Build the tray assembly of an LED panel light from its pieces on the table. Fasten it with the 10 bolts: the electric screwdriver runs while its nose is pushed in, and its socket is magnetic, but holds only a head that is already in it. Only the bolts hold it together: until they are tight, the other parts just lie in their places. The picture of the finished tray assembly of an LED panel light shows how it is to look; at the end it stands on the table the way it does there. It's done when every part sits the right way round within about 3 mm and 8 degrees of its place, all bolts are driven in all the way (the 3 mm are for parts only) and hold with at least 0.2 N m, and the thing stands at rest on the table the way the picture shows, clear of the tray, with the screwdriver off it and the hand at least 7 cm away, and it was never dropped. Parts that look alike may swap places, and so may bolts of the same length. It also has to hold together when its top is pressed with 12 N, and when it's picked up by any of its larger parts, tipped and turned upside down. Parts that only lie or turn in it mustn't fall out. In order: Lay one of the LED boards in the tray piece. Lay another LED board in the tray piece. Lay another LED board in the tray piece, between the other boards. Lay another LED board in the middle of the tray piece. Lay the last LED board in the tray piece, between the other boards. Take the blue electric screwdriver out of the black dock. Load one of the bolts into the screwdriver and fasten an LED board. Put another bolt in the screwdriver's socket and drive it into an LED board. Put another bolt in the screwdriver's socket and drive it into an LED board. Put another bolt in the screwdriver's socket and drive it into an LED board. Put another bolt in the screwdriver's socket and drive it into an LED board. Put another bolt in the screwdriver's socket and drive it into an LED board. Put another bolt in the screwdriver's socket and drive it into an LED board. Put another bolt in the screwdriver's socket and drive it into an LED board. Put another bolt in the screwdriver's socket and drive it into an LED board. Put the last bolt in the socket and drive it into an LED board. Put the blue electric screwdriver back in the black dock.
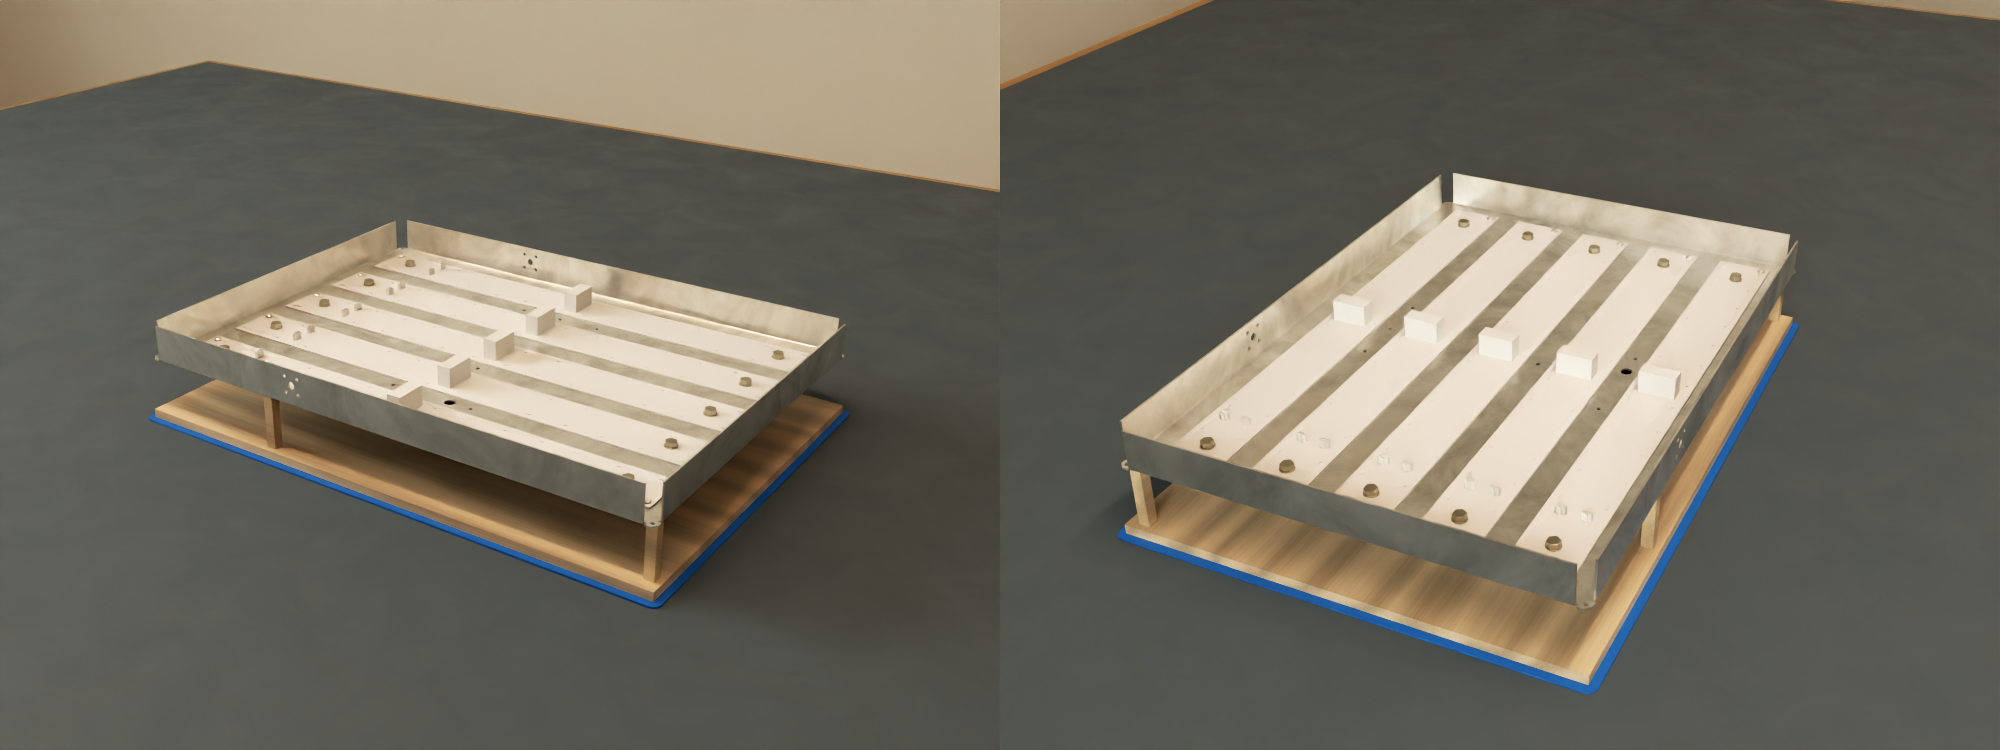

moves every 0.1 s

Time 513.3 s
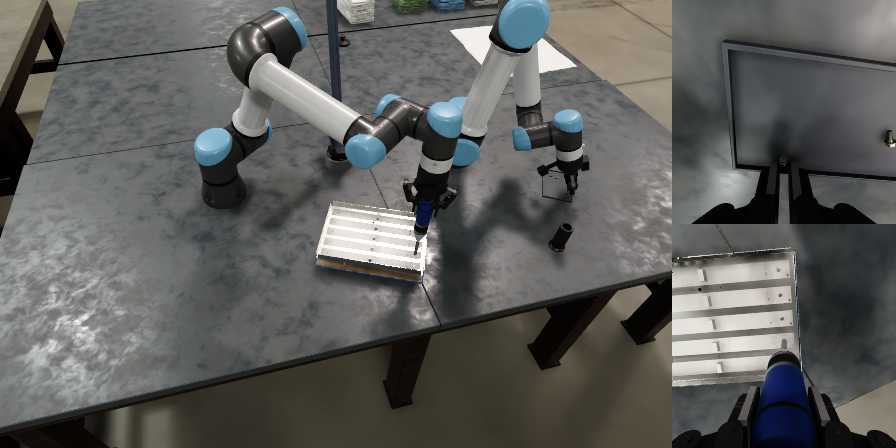C548 R563708453499600499596501472038 L705758525537593493517500599007

hold
hold
hold
R500503501 L500502500500500500495
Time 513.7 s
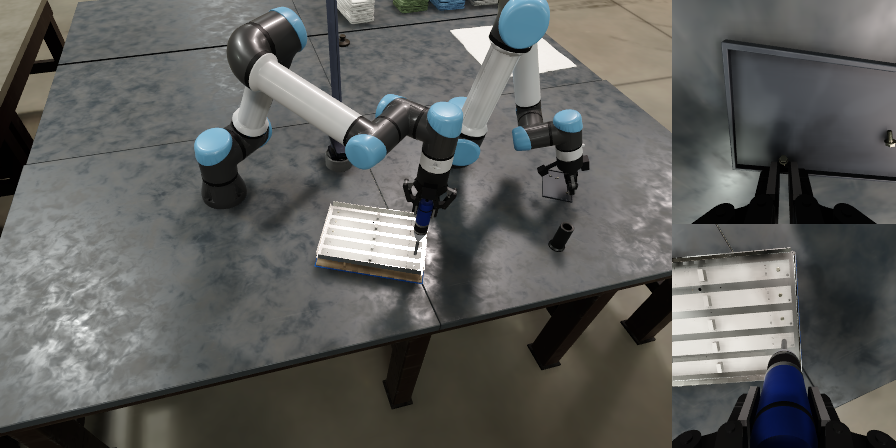C548 R563708453499600499596501472038 L705758525537593493517500599007

hold
hold
hold
R500503500 L500498500
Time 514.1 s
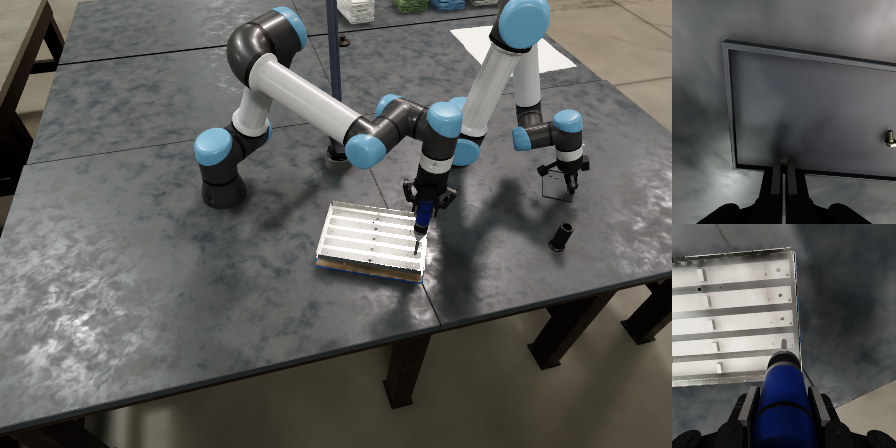C548 R563708453499600498596501472038 L705758525537592493517500599002

L500490500
L500484500
L500483500
L500487500
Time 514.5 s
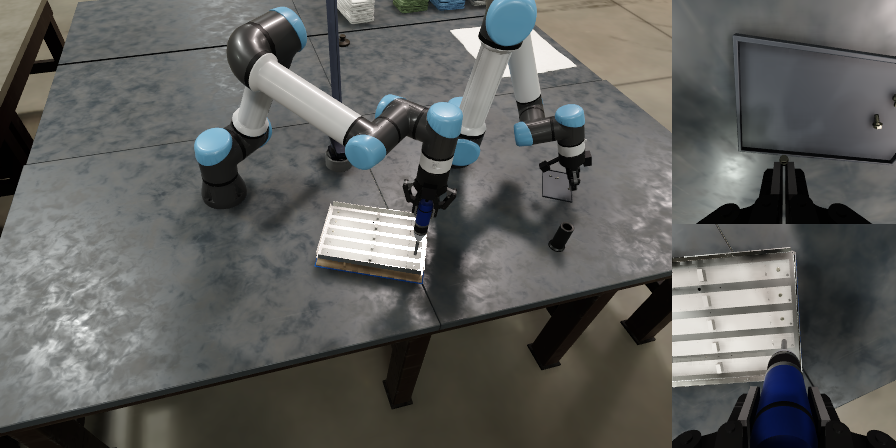C548 R563708453499600499596501472038 L705754525538592493517500599002

hold
R500503500 L500498500
hold
L500500500
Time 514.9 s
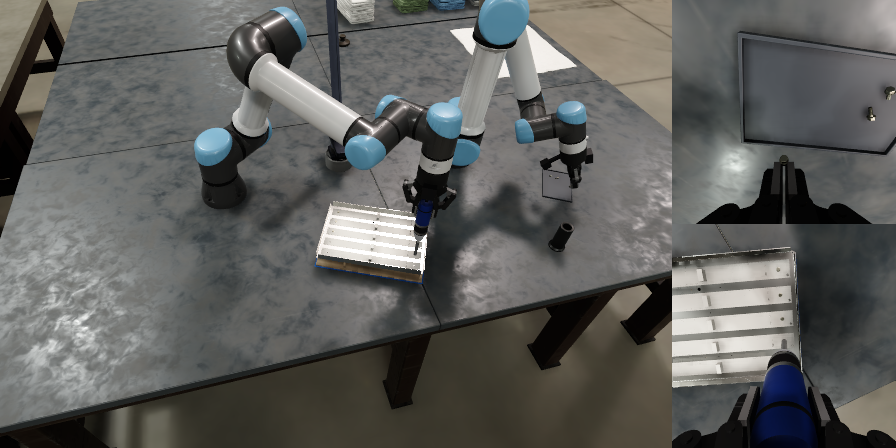C548 R563708453499600499596501472038 L704751525537593493517500599002

hold
hold
R500503500
hold
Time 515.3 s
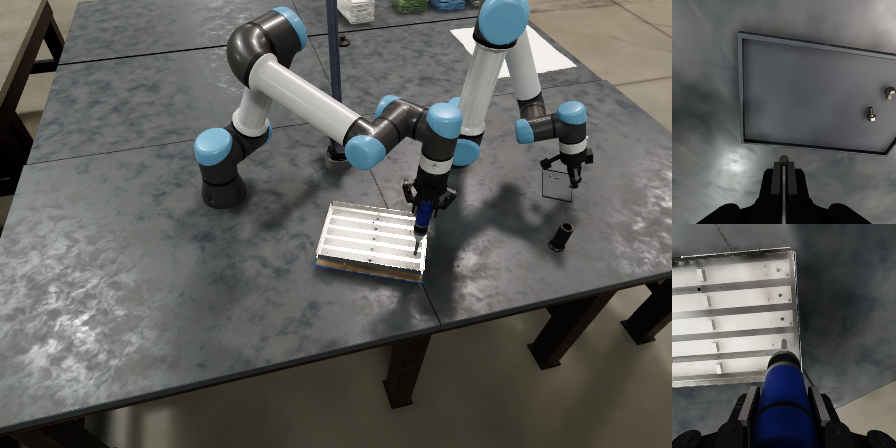C548 R563708453499600499596501472038 L704751525537593493517500599002

hold
hold
hold
hold
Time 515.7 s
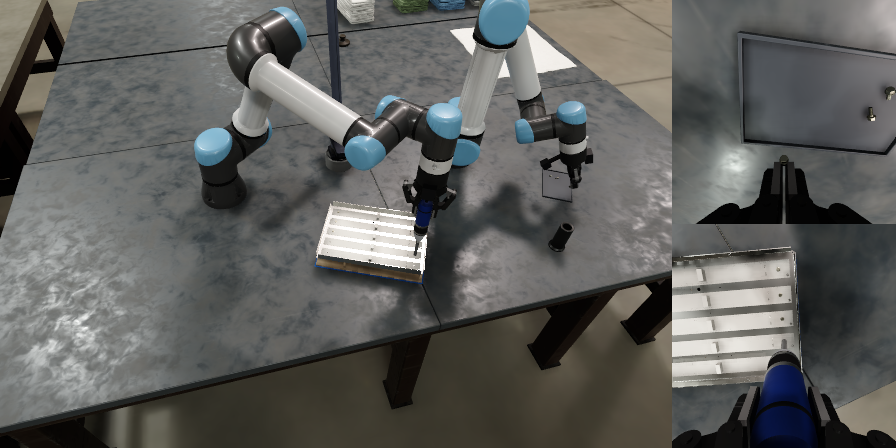C548 R563709453499600499596501472038 L704751525537593493517500599002

L500499500
R500503500 L500493500
L500484500
L498474498500500502500
